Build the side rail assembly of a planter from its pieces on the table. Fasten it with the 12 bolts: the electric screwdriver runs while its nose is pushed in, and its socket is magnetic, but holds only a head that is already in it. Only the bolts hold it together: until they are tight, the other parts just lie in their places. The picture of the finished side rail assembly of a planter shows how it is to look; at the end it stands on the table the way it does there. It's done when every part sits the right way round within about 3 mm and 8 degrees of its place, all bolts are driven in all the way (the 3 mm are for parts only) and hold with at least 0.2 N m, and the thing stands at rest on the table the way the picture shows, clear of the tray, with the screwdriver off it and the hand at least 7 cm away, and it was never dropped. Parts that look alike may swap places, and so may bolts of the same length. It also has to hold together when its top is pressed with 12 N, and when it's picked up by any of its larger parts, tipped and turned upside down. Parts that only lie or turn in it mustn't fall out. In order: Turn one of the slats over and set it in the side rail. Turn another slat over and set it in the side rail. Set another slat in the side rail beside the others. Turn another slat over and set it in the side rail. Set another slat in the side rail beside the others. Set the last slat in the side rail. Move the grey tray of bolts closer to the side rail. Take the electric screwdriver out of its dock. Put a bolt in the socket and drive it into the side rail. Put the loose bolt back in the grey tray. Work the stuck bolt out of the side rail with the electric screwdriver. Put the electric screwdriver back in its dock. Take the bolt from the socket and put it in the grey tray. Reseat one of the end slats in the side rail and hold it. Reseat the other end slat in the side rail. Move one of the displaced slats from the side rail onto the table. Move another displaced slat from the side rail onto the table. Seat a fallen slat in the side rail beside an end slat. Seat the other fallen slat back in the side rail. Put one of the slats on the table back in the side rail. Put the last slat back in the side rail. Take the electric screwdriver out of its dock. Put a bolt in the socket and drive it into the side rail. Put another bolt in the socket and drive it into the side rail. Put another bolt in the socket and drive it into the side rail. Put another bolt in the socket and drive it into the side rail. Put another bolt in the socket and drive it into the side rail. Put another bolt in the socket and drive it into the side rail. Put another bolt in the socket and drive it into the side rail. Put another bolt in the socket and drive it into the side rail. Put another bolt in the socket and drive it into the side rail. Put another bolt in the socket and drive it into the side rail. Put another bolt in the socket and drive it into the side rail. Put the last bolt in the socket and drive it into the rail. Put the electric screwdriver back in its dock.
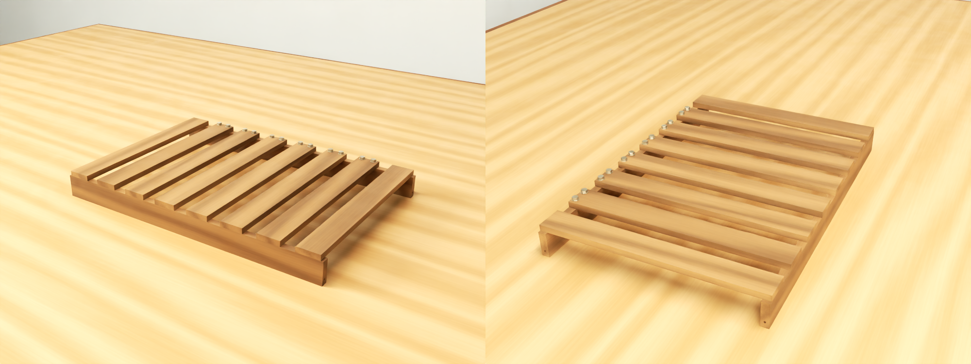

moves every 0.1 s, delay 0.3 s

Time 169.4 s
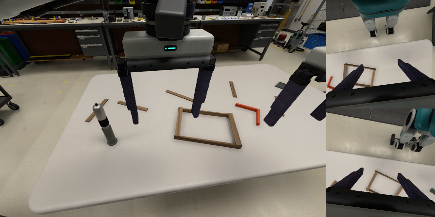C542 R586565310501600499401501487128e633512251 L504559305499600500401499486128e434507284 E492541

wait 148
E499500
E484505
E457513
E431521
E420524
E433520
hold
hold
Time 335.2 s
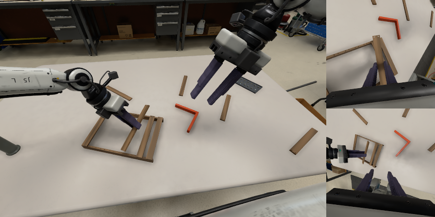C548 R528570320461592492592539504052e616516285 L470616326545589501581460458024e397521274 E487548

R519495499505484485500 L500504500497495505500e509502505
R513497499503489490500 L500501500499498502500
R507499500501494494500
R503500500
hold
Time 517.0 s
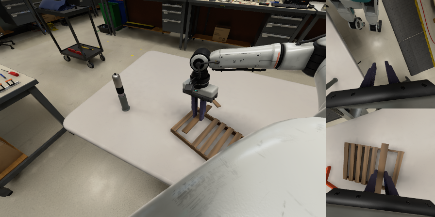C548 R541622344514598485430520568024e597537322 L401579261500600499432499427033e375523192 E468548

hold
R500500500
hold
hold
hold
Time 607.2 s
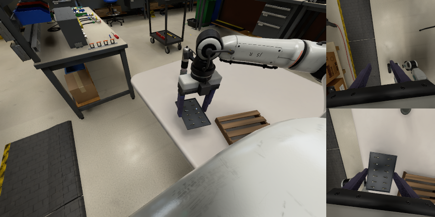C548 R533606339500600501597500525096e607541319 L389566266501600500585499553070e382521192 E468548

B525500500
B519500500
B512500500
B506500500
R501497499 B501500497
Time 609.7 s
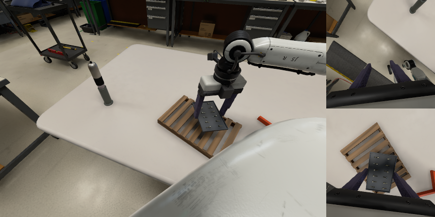C548 R551605333499600501599501511096e621538306 L398565281502600501591498541070e384516210 E468548

B500500418
R499497500 L499499498 B500500420
R497497500 L498499497 B500500422
R496497500500499500500 L498500496 B500500425
R496497501 L498500495500499501500 B500500428
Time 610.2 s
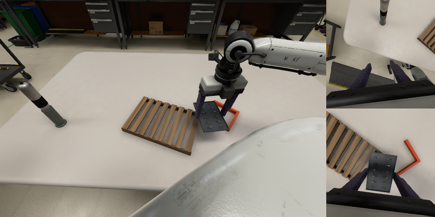C548 R549603328500600501600500506096e614536301 L393563283502600500593498537070e376514209 E468548

R495497502500499500500 L497500494 B500500431
R493497502500499500500 L496500494501498500500 B500500435
R492497501500498500500 L495500493 B500500441
R491497502500498500500 L495500491500498500500 B500500446
R491497502500498500500 L495500490500498500500 B500500451
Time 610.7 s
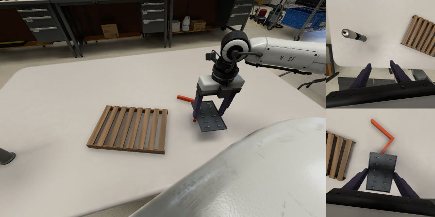C548 R549605332500600501600500509096e616538306 L395565282501600500592499539070e380516209 E468548

R491497502500498500500 L495500490500497500500 B500500456
R490497502500497500500 L495500489500497500500 B500500462
R489497503500497500500 L495500488500498500500 B500500469
R488496503501497500500e491498510 L494500487500498500500 B500500476
R487496502501497500500 L493500487500497500500 B500500482
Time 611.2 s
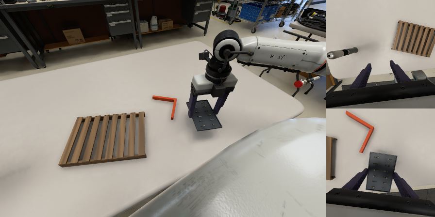C548 R542603335500600501599500515096e612537312 L391563276501600501589499545070e379515204 E468548

R487497502500497500500 L494500487500497500500 B500500489
R487498502500497500500 L495500487500497500500
R488497502500497500500 L495500487500497499500
R490496501 L495500489500498499500
L497500494500499500500
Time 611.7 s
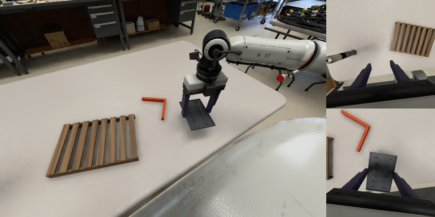C548 R534603334500600501598500521096e606537314 L387563266501600501587499550070e377516195 E468548

R498497501
hold
L500500499
R500497499500499500500 L500500499500499500500
hold
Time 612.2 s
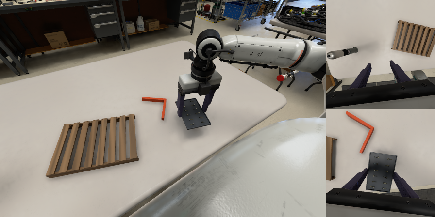C548 R530603334499600501597500524096e602538317 L386563262501600501585499552070e377518191 E468548

R500497500
R500497500
hold
R500497499
E501500
E516500
E542500
E567500
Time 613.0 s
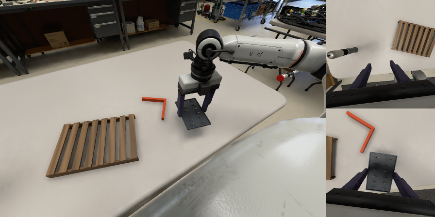C548 R531603334499600501597500524096e602538317 L386563262501600501585499553070e377518191 E468548

E576500
E562500
hold
hold
hold
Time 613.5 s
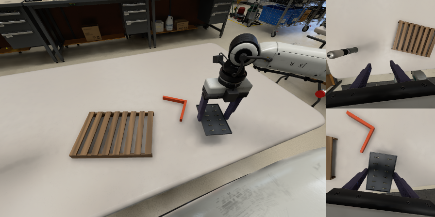C547 R550604330500600501600500506096e618538300 L395564286501600501593499536070e373518217 E479548

hold
hold
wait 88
R500498500 L498500500
R500501500 L493500500
R500505500 L485500500
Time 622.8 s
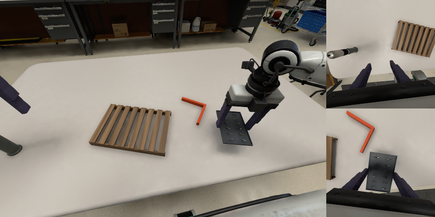C548 R565603321500600501599500489096e627538280 L404563303501600500598499520070e371518239 E488548

R500509500 L476500501
R501514500 L468500502
R501520501 L459500503
R501523500 L451500504
R500522500 L447500505
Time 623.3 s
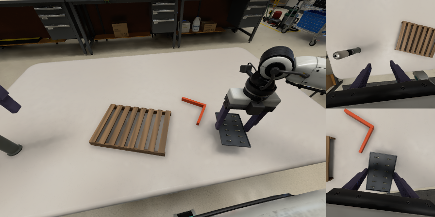C548 R565607321500600501599500489096e627539280 L396563304501600500598498520070e370519238 E488548

R500520500 L447500505
R500517500 L448500505
R500513499 L452500504
R499509499 L459500502e503494507
R499507500 L469499501
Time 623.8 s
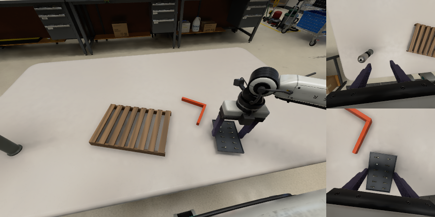C548 R566620321500600501599500489096e626542280 L372563306502600500598498521070e369521236 E488548

R500504500 L479498501
R500501500 L488500501500501501500
R500499500
L499500500
hold
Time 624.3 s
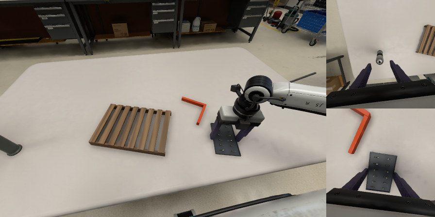C548 R566626321500600501599500489096e626544281 L352563307502600500598498521070e371519239 E488548

hold
hold
hold
hold
hold
hold
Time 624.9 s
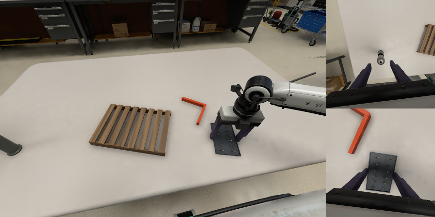C548 R566626321500600501599500489096e626544281 L351563307501600500598499520070e371519239 E488548

E504500
E522500
E553500
E587500
E612500
E621500
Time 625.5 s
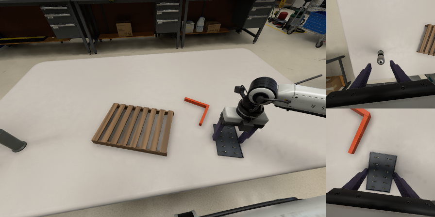C548 R568626320500600501599500487096e627544278 L353563311501600500598499517070e371519243 E490548

E612500
E587500
E552500
hold
hold
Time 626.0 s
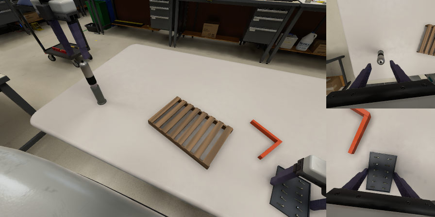C548 R604627270500600501577500436096e631544202 L417563377501600499593499462070e396519309 E522548

hold
hold
hold
hold
hold
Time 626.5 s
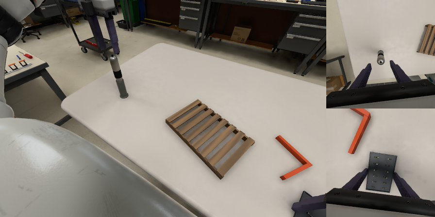C548 R608628249501600501564500423096e623546178 L443565387501600499584499446070e410520324 E532548

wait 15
R500502500500500500518
hold
hold
hold
hold
hold
hold
R500498500 L500505501
R500494500 L500511501
R500486500 L499521500
R500480500 L499529500
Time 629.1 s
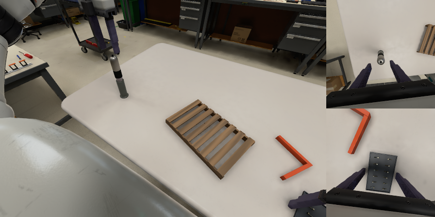C548 R608628249501600501564500423114e623546178 L443565387501600499584499446070e411520325 E532548

R500476499 L500536500
R500476499 L501540501
R500481500 L501540501
R500488500 L501537500
R500494500 L500531500
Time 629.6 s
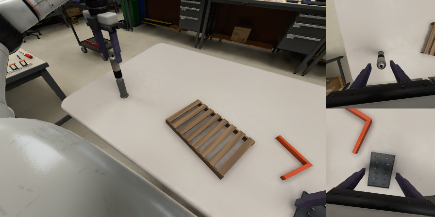C548 R608620249501600501564500423114e623544177 L443577387501600499584499446070e408526324 E532548

L500524500
L500515500
L500508500
L499503500
hold
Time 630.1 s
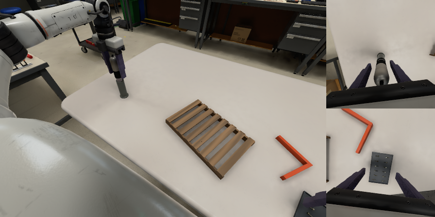C548 R608614249501600501564500423114e623542176 L443596387501600499584499446070e406532324 E532548

hold
L501500500500500500460
L501500500500500500460
L500500500500500500460
L500500500500500500460
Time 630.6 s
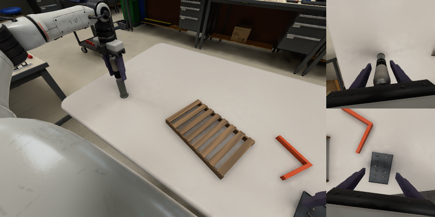C548 R608614249501600501564500423114e623542176 L443598387501600499584499446070e405532323 E532548

L499500500500500500462
hold
hold
hold
hold
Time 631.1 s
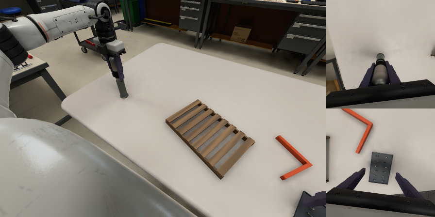C548 R607613246501600501564500423114e621541174 L443597386502600499584498446036e405531323 E532548

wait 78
R499499502500498500460 L498498501
R498499505500494500460e501497506 L498495500
R496498510500489500460 L498486500
R492497516500481500460 L499474499
R489496522500475500460 L501464500
R486495526500471500460 L501459500
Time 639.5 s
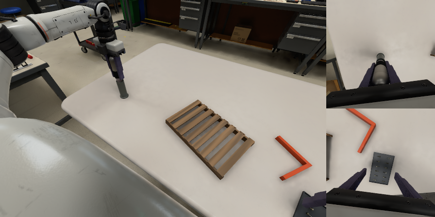C548 R607614250500600501569500428095e623543177 L443598387501600499584498446036e405532323 E532548

R485495528501468500460 L500458500
R485494528501468500460e501498532 L500457501
R486494527500468500460 L501461501e510485502
R486494527500468500476 L501470500
R485495527501468500500 L502481497
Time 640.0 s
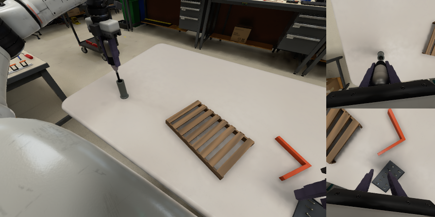C548 R601613263500600501596501472042e625545191 L443578387501600499584498446036e407527324 E532548

R485496527501468500500 L505492492
R486494528500468500500 L511496484
R486494528500468500500 L518496475
R486494527501468500500 L524496467
R487494527501467500500 L529496461
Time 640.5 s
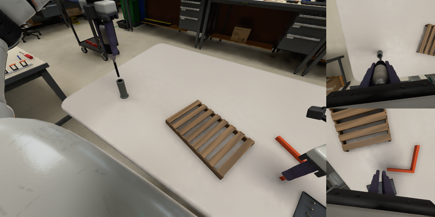C548 R594610278499600501595501532010e623543209 L445567385501600499584499446036e409522324 E532548

R488494526501469500500 L531495459
R488495524501472500500 L531495458
R489496519500477500500 L531495458
R492497513500484500500 L530495457e504493500
R496498507501491500500 L530495457
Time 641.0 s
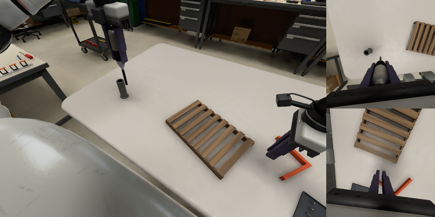C548 R587606294499600500560501580010e618542225 L459565366501600500584499446036e405523322 E532548

R499499502501496500500 L530494456
L530495458
L529495462
L524496469
L516497479
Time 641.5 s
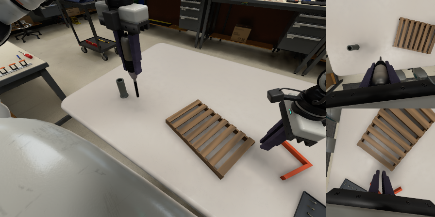C548 R584604299498600500540501591010e615540232 L475562342501600500584499446036e407520322 E532548

R500500500 L509498489
hold
L501499499
hold
hold
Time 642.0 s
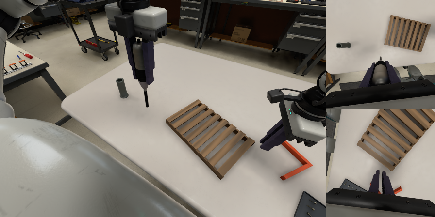C548 R584604299499600500541501591010e615541232 L484561330501600499584499446036e413517325 E532548

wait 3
B500500499
R502500498500501500500 L503499500 B500500491
R507500492500503500500 L510499500500502500500 B500500476
R514500485500504500500 L519498500500504501500 B500500460
R518501480500505500500 L525498499501506501500e522491506 B500500447
R517500479500506500500 L525499499501506500500 B500500438
R513500482500505500500 L520498499500505500500 B500500433
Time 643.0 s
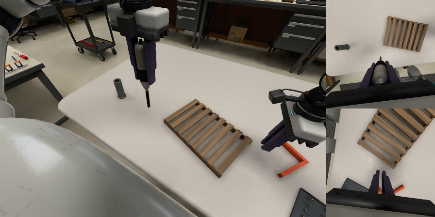C548 R586603294499600500545501590010e615539226 L488560329502600499583498444036e416515325 E532548

R508500487500504500500 L514498498500504500500 B500500431
R504500493 L507499499 B500500434
R501499499 L500499500 B500500440
R496499506499498500500 L493499500500498499500 B500500450
R491500512499496500500 L486499501500496499500 B500500463
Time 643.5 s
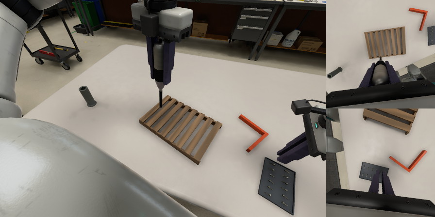C548 R596602286499600501553500585010e622538216 L501559330500600499577499436036e430510330 E532548

R486500517500495500500 L480499501500495499500 B500500479
R483499520500494500500 L475499501500494500500
R483499520500494500500 L475498500500494500500
R487500515500496500500 L481498500499496500500
R493500508 L490499499
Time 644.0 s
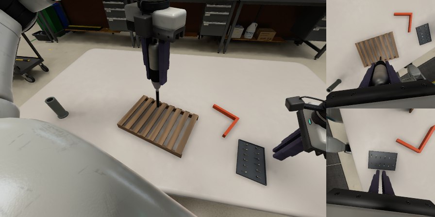C548 R591602293498600500547501588010e619538224 L494559331501600499581499441036e422512328 E532548

L497499499500499501500
R500500501501499500500
hold
R500500500500500500500
hold
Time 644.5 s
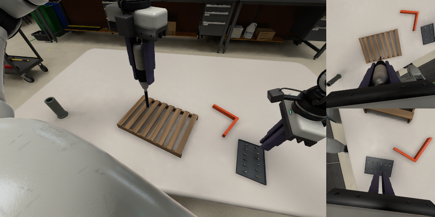C548 R585602300498600500542501591010e615538232 L485559331501600499585499447036e414514325 E532548

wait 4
E497500
E479500
E450500
E423500
E412500
E422500
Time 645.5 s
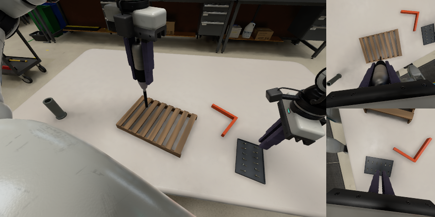C548 R584602301498600500540501592010e615538233 L484559331501600499585499447036e414514325 E531548

E450500
hold
hold
hold
hold
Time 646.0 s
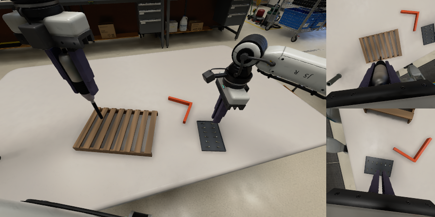C548 R552604326498600499503501600010e606540275 L448561316501600499599499483036e385516284 E508548

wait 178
R500503500
R500509500
R500516500500499500500
R500522500
R500523500500499500500
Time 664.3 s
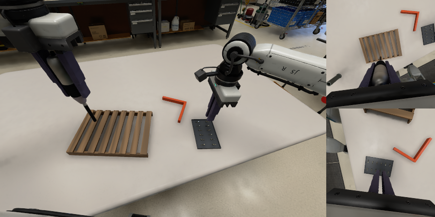C548 R547604328498600499497501600010e604540280 L444561313501600499599499489036e382516277 E506548

R501519500
R501513499501499500500
hold
R500501500
hold
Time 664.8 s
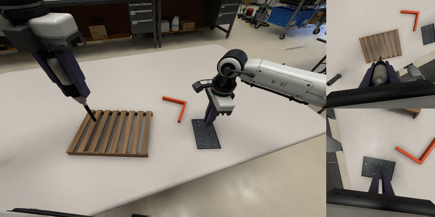C548 R547614328499600499496501600010e603545280 L444561313501600499599499489036e382516277 E506548

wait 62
R499504500
R497509500
R496516500
R496521500500501500500
R497519500
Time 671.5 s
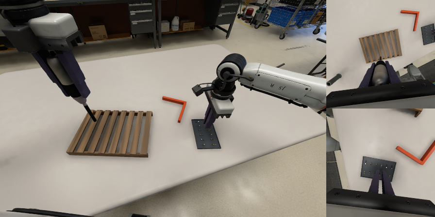C548 R547616328499600500495500600010e604546279 L444561313501600499599499489036e382516277 E506548

R498514500
R499508500
R500504500
R501502500
hold
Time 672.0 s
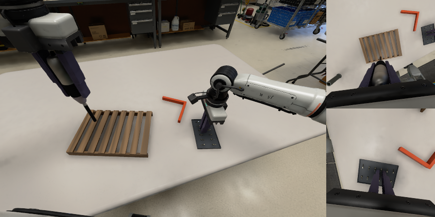C548 R545626328499600500496500600010e602551280 L444561313501600499599499489036e382516277 E506548

hold
R500500500500500500490
hold
hold
hold
hold
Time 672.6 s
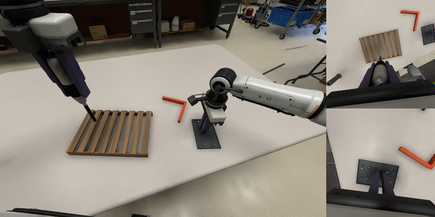C548 R546627328499600500496500600010e602551280 L444561313501600499599499489036e382516277 E506548

hold
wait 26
R500498500 L502500501500500499500
R499494499 L506501505500500497500
R497490500500500502500 L512504511499500493500
R492486503500501506500 L522508518499500489500
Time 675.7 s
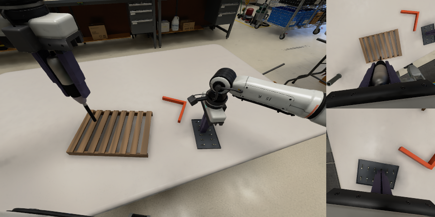C548 R545627328499600500496500600002e602551280 L444561313501600499599499489036e382516277 E506548

R485485506501502511500 L530511524499500485500
R476486508501502517500 L534513528498500482500
R469488509502503522500 L535514530498500481500
R465490511502504525500 L536513531499500480500
R464490511501504526500 L536511530499500481500
